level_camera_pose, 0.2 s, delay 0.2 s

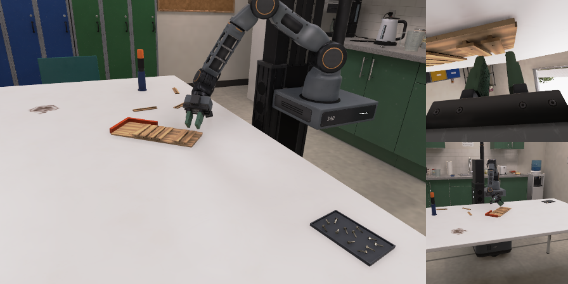R -58 419 1091, -20 69 -70, 96 -2 -29, 27. Base. Camera 469, 1 41 91, 100 -3 0
R485605523480569430596498471027 B500500500

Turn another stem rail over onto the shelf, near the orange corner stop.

R485604523480569430596498471027
